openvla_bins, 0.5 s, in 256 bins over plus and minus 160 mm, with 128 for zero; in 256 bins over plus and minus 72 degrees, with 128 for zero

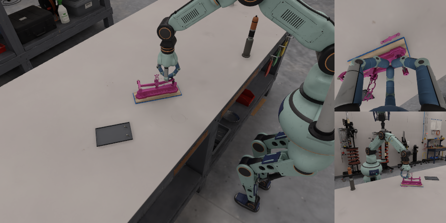R 2 -160 1197, 0 69 72, 78 45 -43, 6, tips 0 -11 132, 10 6 133, -9 5 132. Base. Camera 836, -1 -69 -73

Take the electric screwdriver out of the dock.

136 104 106 128 128 128 49 128 121 128 135 132 128 121 132 128 128 128 128
